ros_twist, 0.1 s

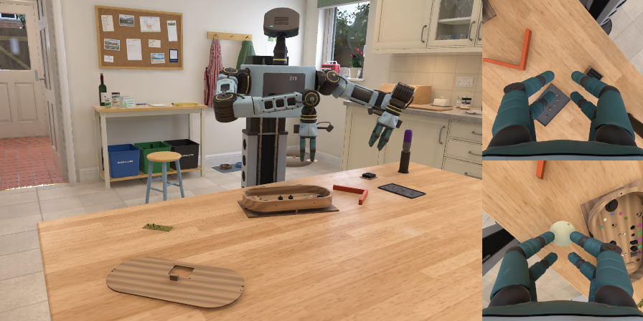R 423 -18 897, 1 3 -100, 91 -41 -1, 21, tips 19 -19 130, 19 18 130, -19 16 129, -19 -16 129. L 403 291 932, -17 -30 -94, -86 50 0, 24, tips 18 20 131, 19 -20 131, -19 -20 131, -19 20 131. Base. Camera 1670 -640 1228, -93 27 -25, 27 96 2

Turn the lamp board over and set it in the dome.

right_twist: {linear: {x: 0.034, y: -0.056, z: -0.007}, angular: {x: 0.03, y: -0.03, z: 0.99}}
right_gripper: {position: 0.019}
right_thumb: {thumb_x: 0.000, thumb_y: 0.000, thumb_z: 0.000}
right_index: {index_x: 0.000, index_y: 0.000, index_z: 0.000}
right_middle: {middle_x: 0.000, middle_y: 0.000, middle_z: 0.000}
right_ring: {ring_x: 0.000, ring_y: 0.000, ring_z: 0.000}
left_twist: {linear: {x: 0.000, y: 0.000, z: 0.000}, angular: {x: 0.00, y: 0.00, z: 0.00}}
left_gripper: {position: 0.024}
left_thumb: {thumb_x: 0.000, thumb_y: 0.000, thumb_z: 0.000}
left_index: {index_x: 0.000, index_y: 0.000, index_z: 0.000}
left_middle: {middle_x: 0.000, middle_y: 0.000, middle_z: 0.000}
left_ring: {ring_x: 0.000, ring_y: 0.000, ring_z: 0.000}
cmd_vel: {linear: {x: 0.000, y: 0.000}, angular: {z: 0.00}}
